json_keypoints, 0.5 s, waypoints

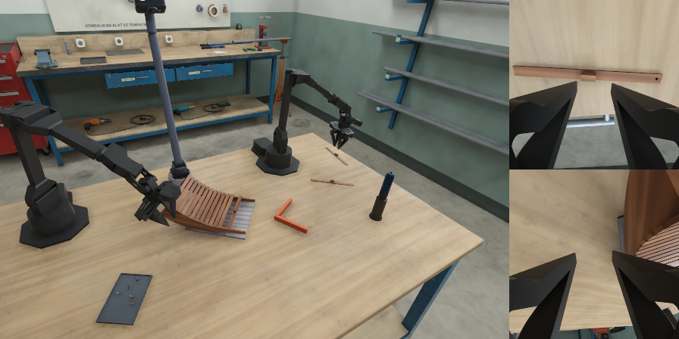R 318 -126 94, 17 36 -92, -61 77 19, 33. L 123 791 59, 0 1 -100, -99 14 0, 32. Camera 1048 -253 751, -72 43 -54, 49 87 4
{"right": {"points": [297.5, -168.4, 203.9, 334.0, -146.1, 88.6, 301.3, -105.2, 98.5]}, "left": {"points": [122.8, 789.6, 178.5, 97.2, 794.1, 58.6, 148.2, 786.9, 58.5]}}

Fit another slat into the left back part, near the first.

{"right": {"points": [313.5, -289.6, 203.1, 336.1, -268.5, 84.4, 318.4, -223.8, 99.7]}, "left": {"points": [123.1, 789.7, 179.5, 98.0, 794.3, 59.6, 148.0, 787.3, 59.5]}}
